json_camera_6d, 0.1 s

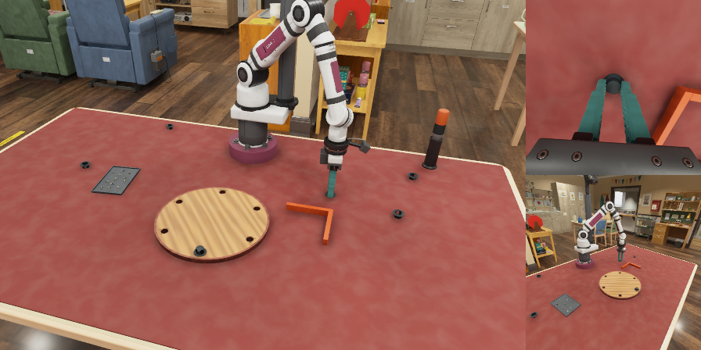R 203 47 1241, -1 84 54, -13 53 -84, 21. Camera 724, 1 -84 -54
{"arm": {"position": [0.203, 0.047, 1.241], "rotation": [0.991, 0.081, -0.106, -0.133, 0.533, -0.835], "gripper": 0.021}}

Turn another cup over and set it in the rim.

{"arm": {"position": [0.203, 0.044, 1.239], "rotation": [0.991, 0.082, -0.105, -0.133, 0.534, -0.835], "gripper": 0.015}}
